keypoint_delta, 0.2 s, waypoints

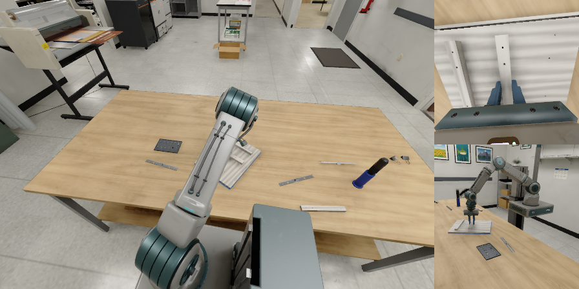R 64 745 633, -1 100 0, -63 0 -78, 21. Base. Head -80 47. Camera 786, 0 73 68, 100 0 0

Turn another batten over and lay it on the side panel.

R499506501488500482512500514 B500500500 E502500
